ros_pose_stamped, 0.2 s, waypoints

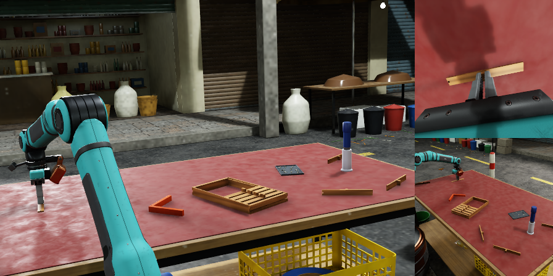R 928 51 20, 0 0 -100, 98 -21 0, 7. Base. Camera -815 353 532, 85 -50 -19, -51 -86 -5
pose: {position: {x: 0.9285, y: 0.0514, z: 0.0198}, orientation: {x: -0.778, y: -0.628, z: 0.000, w: 0.001}}
gripper: {position: 0.0066}
base: {forward: 0.0000, left: 0.0000, turn_left: 0.000}

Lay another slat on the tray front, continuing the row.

pose: {position: {x: 0.9288, y: 0.0512, z: 0.0214}, orientation: {x: -0.778, y: -0.628, z: -0.001, w: 0.001}}
gripper: {position: 0.0000}
base: {forward: 0.0000, left: 0.0001, turn_left: 0.000}
